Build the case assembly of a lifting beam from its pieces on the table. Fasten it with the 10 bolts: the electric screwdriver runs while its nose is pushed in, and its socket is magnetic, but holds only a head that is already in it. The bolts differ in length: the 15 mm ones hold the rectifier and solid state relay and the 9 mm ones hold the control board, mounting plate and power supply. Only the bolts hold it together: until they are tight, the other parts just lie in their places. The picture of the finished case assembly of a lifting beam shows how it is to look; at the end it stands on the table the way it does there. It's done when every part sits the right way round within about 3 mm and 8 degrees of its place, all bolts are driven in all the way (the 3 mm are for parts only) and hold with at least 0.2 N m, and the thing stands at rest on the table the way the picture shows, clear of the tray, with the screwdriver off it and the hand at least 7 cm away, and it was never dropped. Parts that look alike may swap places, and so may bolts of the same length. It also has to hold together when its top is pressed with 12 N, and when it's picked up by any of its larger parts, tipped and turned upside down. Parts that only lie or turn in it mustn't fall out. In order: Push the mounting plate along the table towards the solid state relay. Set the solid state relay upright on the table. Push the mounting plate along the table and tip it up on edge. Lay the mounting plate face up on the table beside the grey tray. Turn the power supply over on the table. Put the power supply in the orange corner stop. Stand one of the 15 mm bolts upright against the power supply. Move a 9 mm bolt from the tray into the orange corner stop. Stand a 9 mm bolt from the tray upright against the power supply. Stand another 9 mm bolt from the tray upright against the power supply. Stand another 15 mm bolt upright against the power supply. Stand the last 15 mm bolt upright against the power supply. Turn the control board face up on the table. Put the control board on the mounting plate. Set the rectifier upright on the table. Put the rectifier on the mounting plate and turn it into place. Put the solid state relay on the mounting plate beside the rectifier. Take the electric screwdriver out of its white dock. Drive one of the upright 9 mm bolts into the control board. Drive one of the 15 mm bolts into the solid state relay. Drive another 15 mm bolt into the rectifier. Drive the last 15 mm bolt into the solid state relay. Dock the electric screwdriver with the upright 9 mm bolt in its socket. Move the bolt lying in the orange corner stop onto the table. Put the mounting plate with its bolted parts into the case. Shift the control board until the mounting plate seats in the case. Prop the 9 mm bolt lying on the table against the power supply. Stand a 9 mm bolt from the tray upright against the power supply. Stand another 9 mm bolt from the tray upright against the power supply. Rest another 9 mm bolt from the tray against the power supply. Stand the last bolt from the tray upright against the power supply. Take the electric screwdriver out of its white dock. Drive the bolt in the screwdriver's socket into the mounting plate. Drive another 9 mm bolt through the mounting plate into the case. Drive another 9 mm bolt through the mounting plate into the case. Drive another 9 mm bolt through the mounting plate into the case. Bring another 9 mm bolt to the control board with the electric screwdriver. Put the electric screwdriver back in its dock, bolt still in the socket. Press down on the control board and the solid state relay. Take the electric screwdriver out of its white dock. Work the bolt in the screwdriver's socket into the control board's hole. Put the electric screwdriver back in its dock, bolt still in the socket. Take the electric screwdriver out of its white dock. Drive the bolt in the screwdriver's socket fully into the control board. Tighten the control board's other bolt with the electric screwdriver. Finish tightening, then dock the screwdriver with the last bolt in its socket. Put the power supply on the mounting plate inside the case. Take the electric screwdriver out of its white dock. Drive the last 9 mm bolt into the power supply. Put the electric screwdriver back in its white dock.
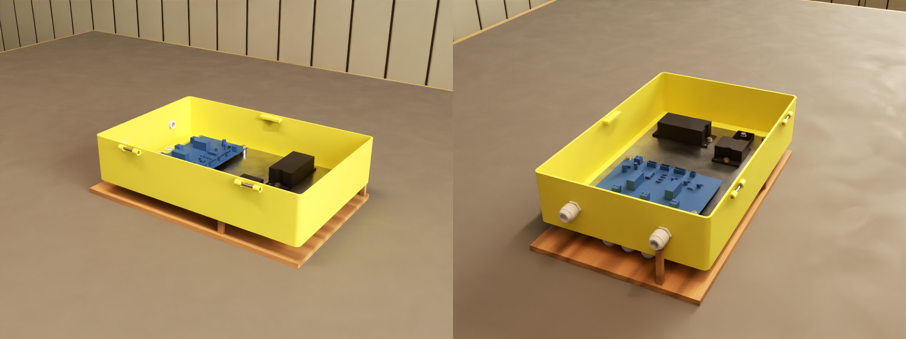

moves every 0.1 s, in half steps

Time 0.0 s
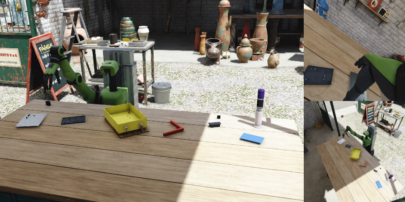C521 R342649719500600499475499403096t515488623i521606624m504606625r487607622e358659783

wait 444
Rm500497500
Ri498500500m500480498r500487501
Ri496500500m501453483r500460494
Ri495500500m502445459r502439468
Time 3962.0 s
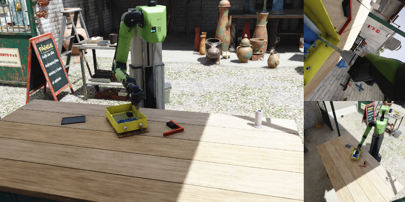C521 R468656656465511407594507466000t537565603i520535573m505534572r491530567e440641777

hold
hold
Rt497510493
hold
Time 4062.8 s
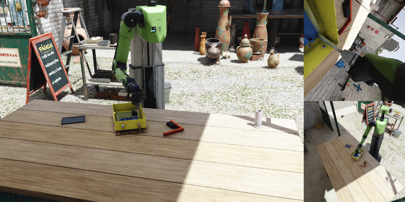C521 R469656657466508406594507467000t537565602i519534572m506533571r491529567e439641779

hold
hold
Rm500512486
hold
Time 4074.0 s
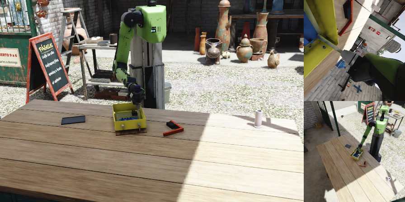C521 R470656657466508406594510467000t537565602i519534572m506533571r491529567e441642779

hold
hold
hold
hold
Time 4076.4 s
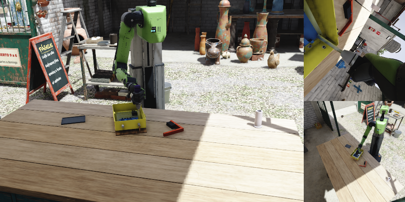C521 R470656657466508406594510467000t536565602i519534572m506533571r491529567e441642779

hold
hold
hold
hold
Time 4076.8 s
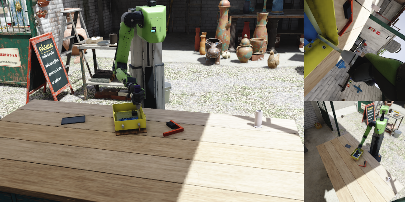C521 R470656657466508406594510467000t537565602i520534573m506533571r491529567e441642779

Rt497506496
hold
hold
hold
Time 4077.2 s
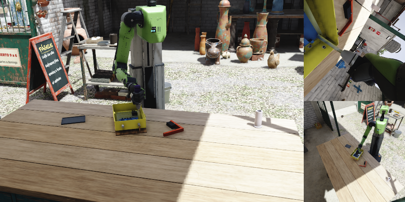C521 R470656657466508406594510467000t537565602i520534573m506533571r491529567e441642779

Rm500512486
hold
Rt498506496
hold
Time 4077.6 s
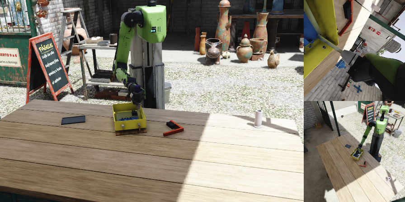C521 R470656657466508406594510467000t537565602i520534573m506533571r491529567e441642779

hold
hold
hold
hold
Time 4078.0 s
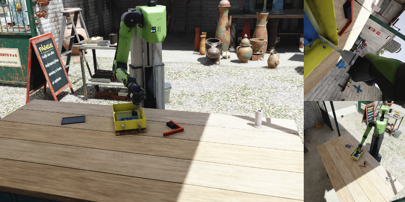C521 R470656657466508406594510467000t537566601i520534572m506533571r491529567e441642779

hold
Rt497505497
hold
hold
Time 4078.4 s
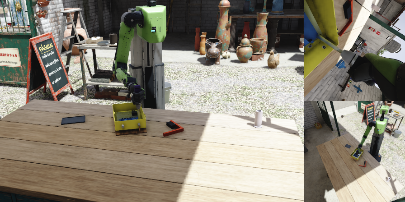C521 R470656657466508406594510467000t537565601i520534572m506533571r491529567e441642779

hold
hold
Rt497505498
hold
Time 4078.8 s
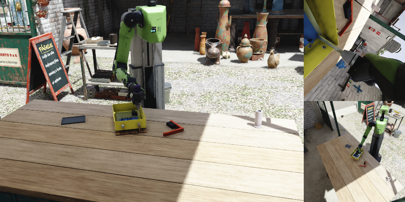C521 R470656657466508406594510467000t537565601i520534572m506533571r491529567e441642779

hold
hold
hold
Rr499514486
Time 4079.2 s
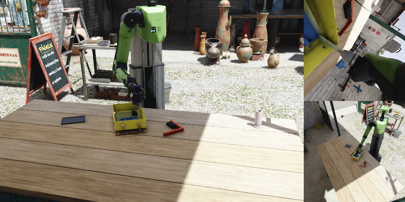C521 R470656657466508406594510467000t537565602i520534572m506533571r491529567e441642779

Rm499512486
hold
hold
hold
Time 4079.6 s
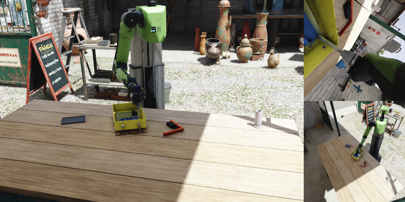C521 R470656657466508406594510467000t537565602i520534573m505533571r491530567e441642779

hold
Rm500512486
Rt497506496
hold
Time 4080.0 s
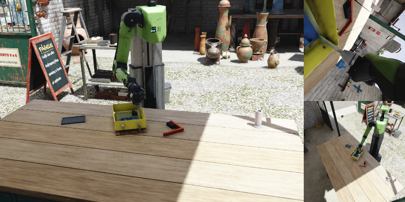C521 R470656657466508406594510467000t537565602i520534573m505533571r491530567e441642779

hold
hold
hold
Rm501512486r499513485
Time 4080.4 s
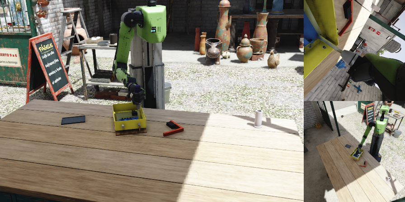C521 R470656657466508406594510467000t537565601i520534573m505533571r491530567e441642779

hold
hold
hold
Ri502511481
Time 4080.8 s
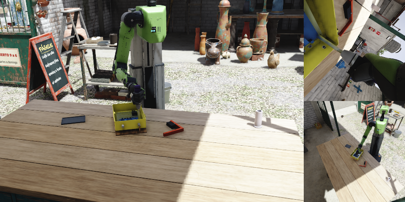C521 R470656657466508406594510467000t537565601i520534573m506533571r491529567e441642779

hold
hold
hold
hold
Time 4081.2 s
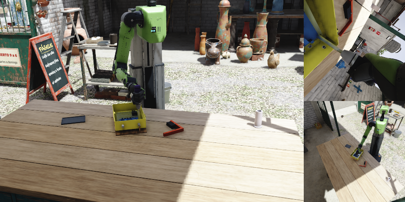C521 R470656657466508406594510467000t537565601i519534572m506533571r491529567e441642779

Rm500512486
R501502497
R501504497
R501506497r498513485
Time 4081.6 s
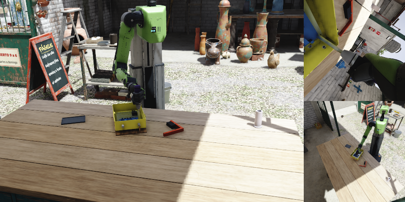C521 R470656657466508406594510467000t537565601i519534572m506533571r491529567e441642779

R501508497
R500510496
R500510496
R500510496m500512486
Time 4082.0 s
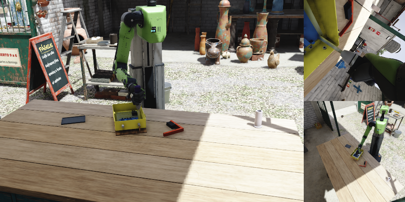C521 R470657658466508406594510467000t536565601i519534573m505533572r491529567e441642779

R499510494
Rt498506497
hold
hold
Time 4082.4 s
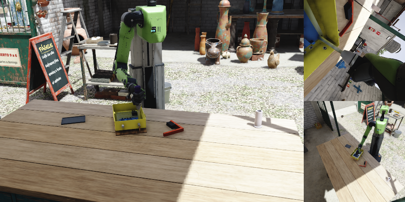C521 R470657658466508406594510467000t537565602i519534573m505533571r491529567e441642779

hold
Rr499514485
hold
hold
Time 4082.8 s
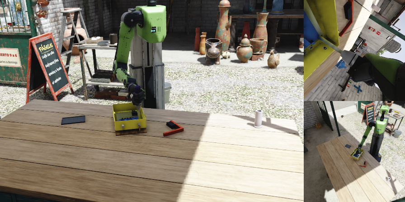C521 R470657657466508406594510467000t537565602i519534573m505533571r491529567e441642779

hold
Rt497507496
hold
hold
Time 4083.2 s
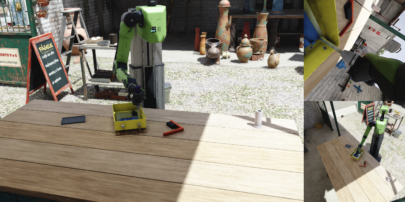C521 R470657657466508406594510467000t537565602i519534573m505533571r491529567e441642779

hold
hold
hold
hold
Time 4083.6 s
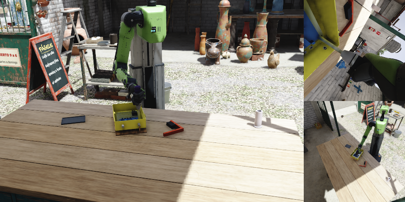C521 R470657657466508406594510467000t536565602i519534573m505533571r491529567e441642779

Ri503511481
Rr499514486
hold
hold
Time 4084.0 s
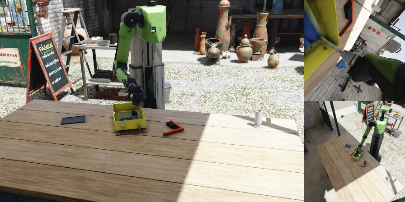C521 R470657657466508406594510467000t537565602i519534573m505533572r491530567e441642779

hold
hold
hold
hold
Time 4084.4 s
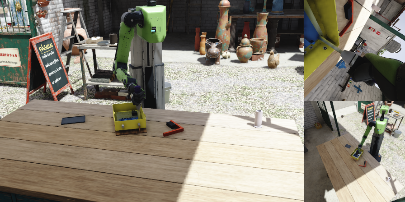C521 R470657657466508406594510467000t537565602i519534573m505533572r491530567e441642779

hold
hold
hold
hold
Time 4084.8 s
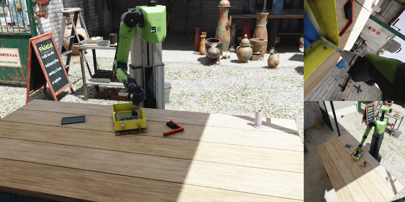C521 R470657657466508406594510467000t537565602i519534573m505533572r491530567e441642779

hold
Rr499513485
hold
Rm501512485
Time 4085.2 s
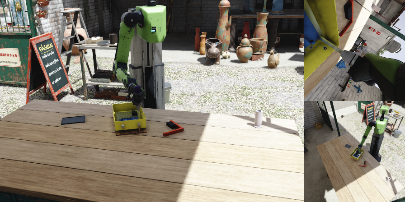C521 R470657657466508406594510467000t537565602i519534573m505533572r491529567e441642779

hold
hold
hold
hold
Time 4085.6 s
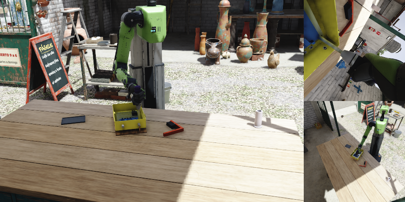C521 R470657657466508406594510467000t537565602i519534572m506533571r491529567e441642779

R500506496
R500502496
R500498496m500512486
R500498496
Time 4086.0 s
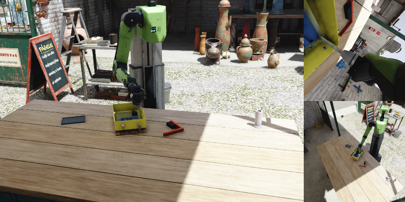C521 R470656657466508406594510467000t537565602i519534572m506533571r491529567e441642779

R500498496
hold
hold
hold
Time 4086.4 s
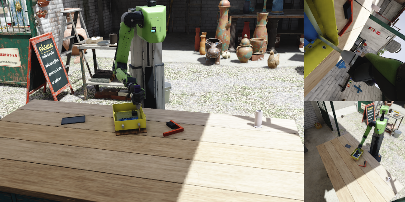C521 R470656657466508406594510467000t537565602i520534572m506533571r491529567e441642779

hold
hold
hold
Ri503511482
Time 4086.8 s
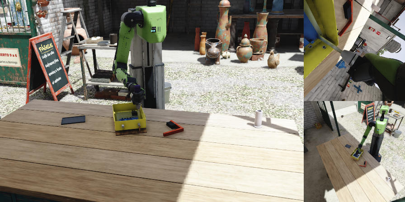C521 R470656657466508406594510467000t537565602i520534572m506533571r491529567e441642779

hold
hold
hold
hold
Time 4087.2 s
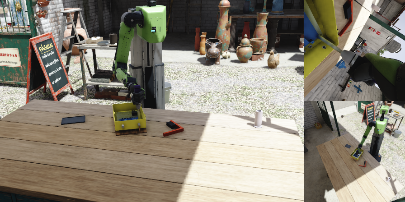C521 R470656657466508406594510467000t537565602i520534573m506533571r491529567e441642779

hold
hold
hold
hold
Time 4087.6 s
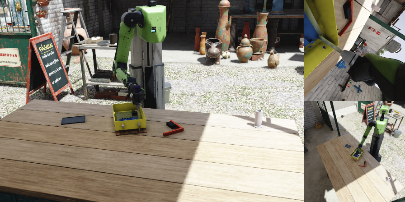C521 R470656657466508406594510467000t537565602i520534573m506533571r491529567e441642779

hold
hold
Rt498506496
hold
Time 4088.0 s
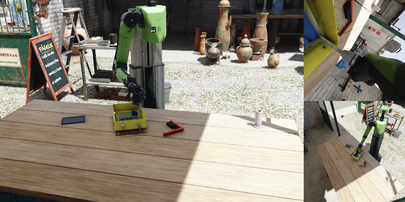C521 R470656657466508406594510467000t537565602i520534573m506533571r491529567e441642779

hold
hold
Rm499513486
hold
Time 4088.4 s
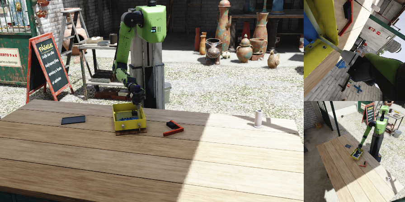C521 R470656657466508406594510467000t537565601i520534572m505533571r491529567e441642779

hold
hold
hold
Rt497506497
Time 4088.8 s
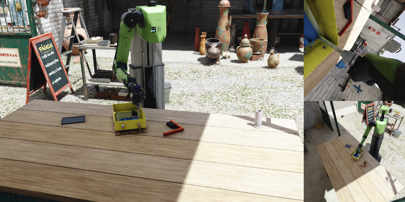C521 R470656657466508406594510467000t537565601i520534573m505533571r491529567e441642779

Rm500512486
hold
hold
Ri502511482
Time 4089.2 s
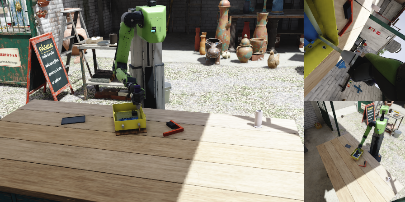C521 R470656657466508406594510467000t537565602i520534573m505533571r491529567e441642779

hold
hold
hold
Rt497506496m501513486
